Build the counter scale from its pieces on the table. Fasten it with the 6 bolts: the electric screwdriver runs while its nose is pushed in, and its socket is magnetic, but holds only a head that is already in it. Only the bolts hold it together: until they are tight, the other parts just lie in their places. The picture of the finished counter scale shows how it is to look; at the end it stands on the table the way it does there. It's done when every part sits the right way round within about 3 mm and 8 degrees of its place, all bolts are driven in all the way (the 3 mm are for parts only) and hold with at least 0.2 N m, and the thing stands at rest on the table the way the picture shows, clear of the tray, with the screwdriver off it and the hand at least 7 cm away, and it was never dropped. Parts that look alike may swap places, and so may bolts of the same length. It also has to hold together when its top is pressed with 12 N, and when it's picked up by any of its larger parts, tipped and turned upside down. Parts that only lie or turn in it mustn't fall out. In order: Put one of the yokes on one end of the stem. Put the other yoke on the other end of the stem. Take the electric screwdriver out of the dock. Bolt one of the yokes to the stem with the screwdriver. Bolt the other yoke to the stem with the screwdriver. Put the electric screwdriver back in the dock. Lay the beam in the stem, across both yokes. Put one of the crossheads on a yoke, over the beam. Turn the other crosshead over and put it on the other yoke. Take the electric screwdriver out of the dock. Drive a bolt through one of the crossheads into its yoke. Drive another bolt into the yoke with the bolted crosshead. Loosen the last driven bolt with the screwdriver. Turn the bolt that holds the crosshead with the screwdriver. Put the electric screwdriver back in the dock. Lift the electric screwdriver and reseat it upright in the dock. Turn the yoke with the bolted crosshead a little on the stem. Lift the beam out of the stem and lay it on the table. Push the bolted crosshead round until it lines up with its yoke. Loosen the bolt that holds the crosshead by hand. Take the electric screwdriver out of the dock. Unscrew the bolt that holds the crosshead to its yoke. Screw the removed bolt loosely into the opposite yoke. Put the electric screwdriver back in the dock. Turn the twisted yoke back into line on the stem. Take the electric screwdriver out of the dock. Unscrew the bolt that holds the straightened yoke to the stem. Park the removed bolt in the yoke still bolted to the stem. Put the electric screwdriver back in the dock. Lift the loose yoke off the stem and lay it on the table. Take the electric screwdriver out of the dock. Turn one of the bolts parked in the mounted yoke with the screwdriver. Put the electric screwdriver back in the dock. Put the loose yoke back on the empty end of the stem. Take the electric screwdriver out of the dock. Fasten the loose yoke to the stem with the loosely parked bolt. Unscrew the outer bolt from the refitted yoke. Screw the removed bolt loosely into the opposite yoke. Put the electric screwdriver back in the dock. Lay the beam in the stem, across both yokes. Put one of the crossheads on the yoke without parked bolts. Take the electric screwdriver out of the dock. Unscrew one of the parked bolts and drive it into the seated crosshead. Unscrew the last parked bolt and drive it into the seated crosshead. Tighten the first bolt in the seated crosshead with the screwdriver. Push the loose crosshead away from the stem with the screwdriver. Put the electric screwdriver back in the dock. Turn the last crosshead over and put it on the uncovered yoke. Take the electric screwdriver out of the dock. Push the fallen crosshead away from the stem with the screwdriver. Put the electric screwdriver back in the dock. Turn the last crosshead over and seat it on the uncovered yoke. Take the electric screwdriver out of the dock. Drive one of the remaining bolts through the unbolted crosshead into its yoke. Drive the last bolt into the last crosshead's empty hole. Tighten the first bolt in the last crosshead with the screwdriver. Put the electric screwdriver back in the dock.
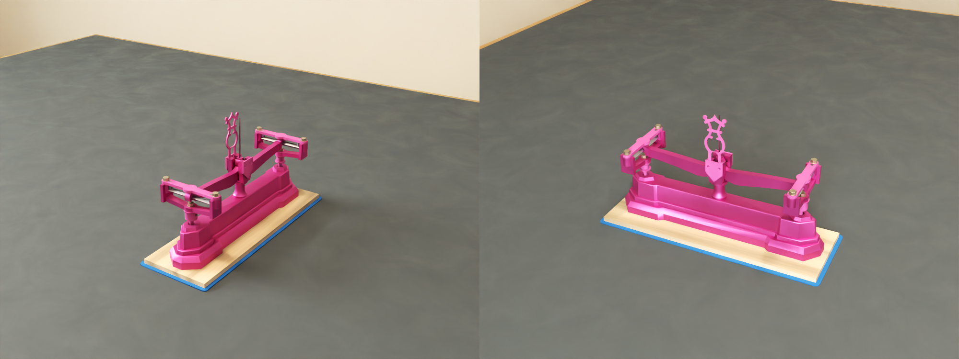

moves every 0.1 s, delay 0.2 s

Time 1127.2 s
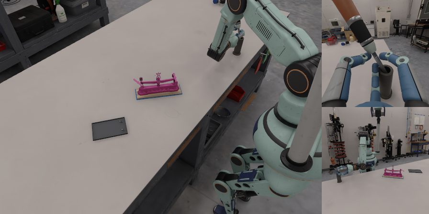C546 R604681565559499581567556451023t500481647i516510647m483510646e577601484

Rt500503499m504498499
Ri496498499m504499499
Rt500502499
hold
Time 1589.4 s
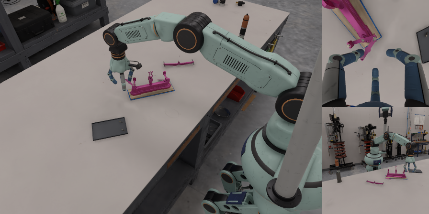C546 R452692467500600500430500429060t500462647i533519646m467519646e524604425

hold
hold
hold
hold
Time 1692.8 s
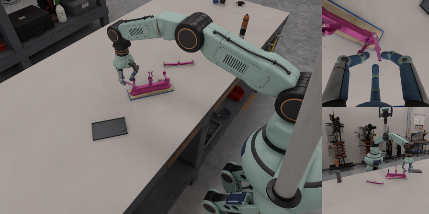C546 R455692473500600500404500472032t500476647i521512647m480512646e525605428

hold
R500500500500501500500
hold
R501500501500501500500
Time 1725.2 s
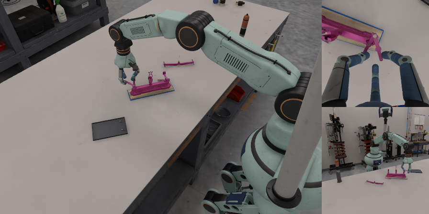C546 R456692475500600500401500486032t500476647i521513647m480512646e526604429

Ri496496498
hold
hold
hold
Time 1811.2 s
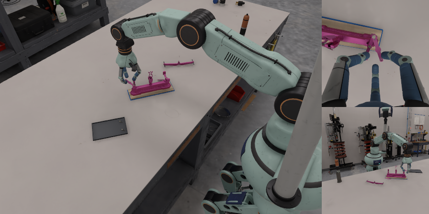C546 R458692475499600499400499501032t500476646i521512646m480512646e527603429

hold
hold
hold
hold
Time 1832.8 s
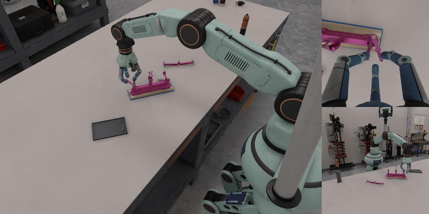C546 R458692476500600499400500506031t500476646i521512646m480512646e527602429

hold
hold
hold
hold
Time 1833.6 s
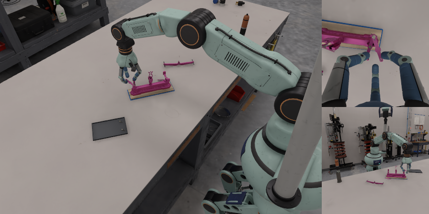C546 R458692476500600499400500506031t500476646i521512646m480512646e527602429

hold
hold
hold
hold
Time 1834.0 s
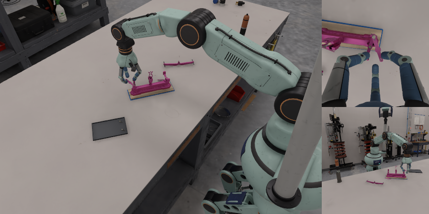C546 R459692476500600499400500506031t500476646i521512646m480512646e527602429

Ri492493496
hold
hold
hold
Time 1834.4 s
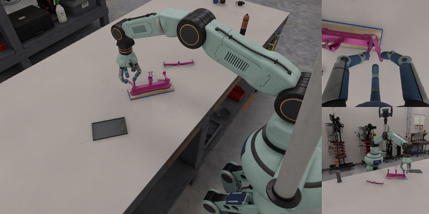C546 R459692476500600499400500506031t500476646i521512646m480512646e527602429

hold
hold
hold
hold
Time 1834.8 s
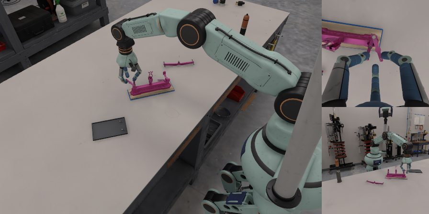C546 R459692476500600499400500506032t500476646i521512646m480512646e527602429

hold
hold
hold
hold
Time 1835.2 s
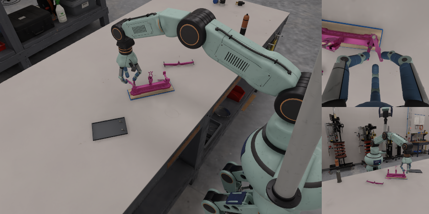C546 R459692476500600499400500506031t500476646i521512646m480512646e527602429

hold
hold
hold
hold
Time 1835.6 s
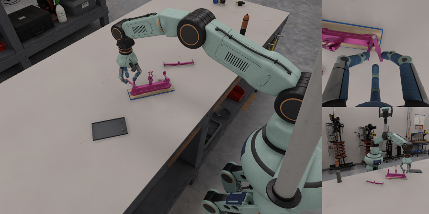C546 R459692476500600499400500506031t500476646i521512646m480512646e527602429

hold
hold
hold
hold
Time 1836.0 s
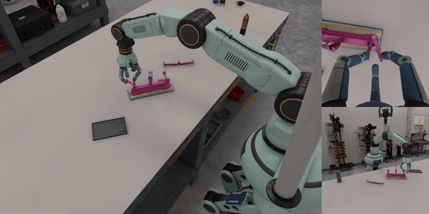C546 R459692476500600499400500506031t500476646i521512646m480512646e527602429

hold
hold
Ri493493497
hold
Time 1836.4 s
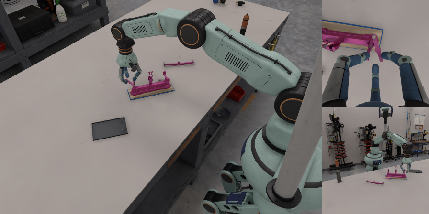C546 R459692476500600499400500506031t500476646i521512646m480512646e527602429

hold
hold
hold
hold
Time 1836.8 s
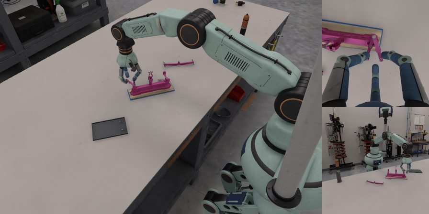C546 R459692476500600499400500506032t500476646i521512647m480512646e527602429

hold
hold
hold
hold
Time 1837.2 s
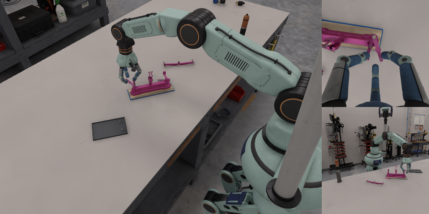C546 R459692476500600499400500506032t500476646i521512647m480512646e527602429

hold
hold
hold
hold
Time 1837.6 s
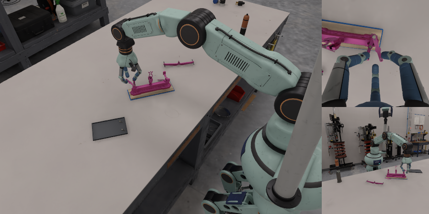C546 R459692476500600499400500506032t500476646i521512647m480512646e527602429

hold
hold
Ri493494496
hold
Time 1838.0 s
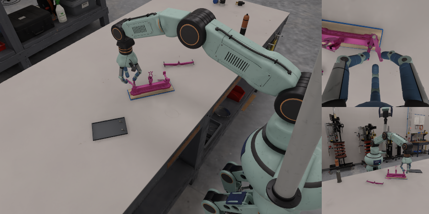C546 R459692476500600499400500506031t500476646i521512647m480512646e527602429

hold
R502500501500501500500i493494497
R502500501500502500500
hold
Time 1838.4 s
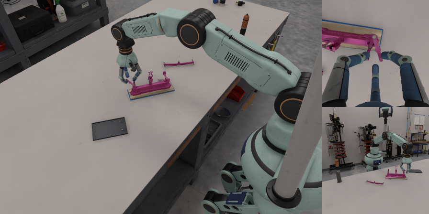C546 R459692476500600499400500507031t500476646i521512646m480512646e527602429

R502500501500501500500
hold
hold
hold
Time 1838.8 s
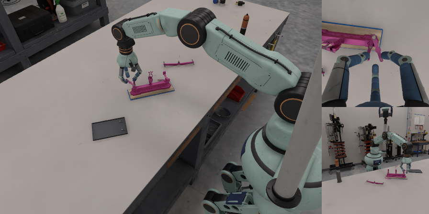C546 R459692476500600499400500509032t500476646i521512646m480512646e527602429

hold
hold
hold
hold
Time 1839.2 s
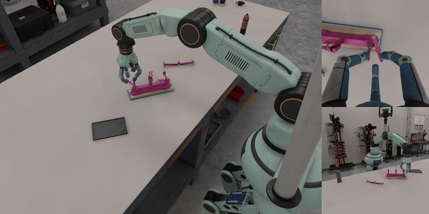C546 R459692476500600499400500509032t500476646i521512646m480512646e527602429

hold
Ri493494497
hold
hold
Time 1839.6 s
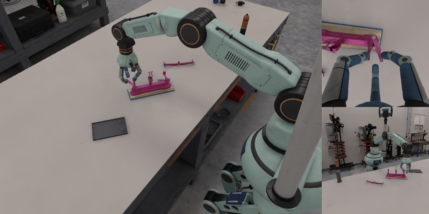C546 R459692476500600499400500509032t500476646i521512646m480512646e527602429

Ri493493497
Ri493493497
Ri493493497
Ri493493497
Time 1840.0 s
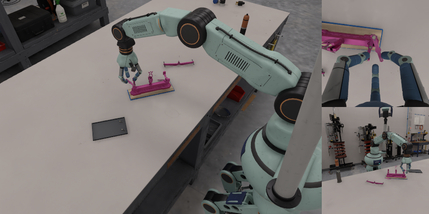C546 R459692476500600499400500509032t500476646i521512646m480512646e527602429

Ri493493497
hold
Ri493493497
hold
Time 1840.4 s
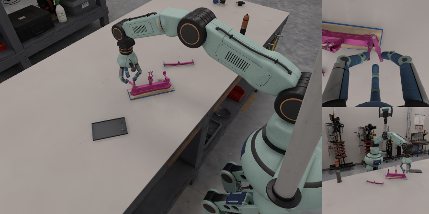C546 R459692476500600499400500509032t500476646i521512647m480512646e527602429

hold
hold
hold
hold
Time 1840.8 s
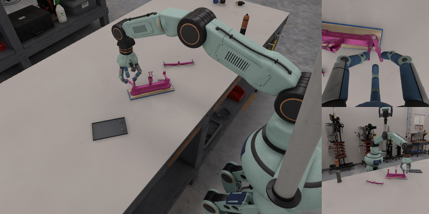C546 R459692476500600499400500509032t500476646i521512647m480512646e527602429

hold
hold
hold
hold
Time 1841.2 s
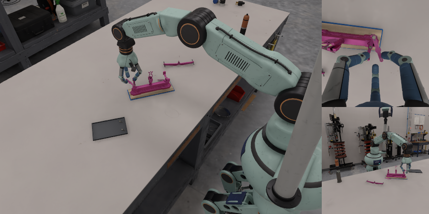C546 R459692476500600499400500509032t500476646i521512647m480512646e527602429

hold
hold
hold
hold
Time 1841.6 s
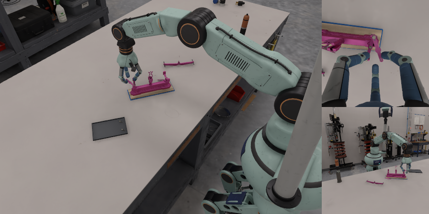C546 R459692476500600499400500509032t500476646i521512647m480512646e527602429

hold
hold
hold
hold
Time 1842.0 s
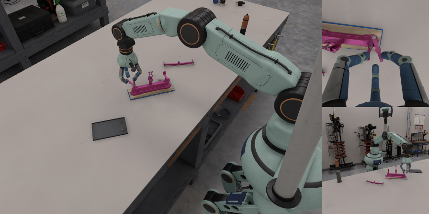C546 R459692476500600499400500509032t500476646i521512647m480512646e527602429

hold
hold
hold
hold
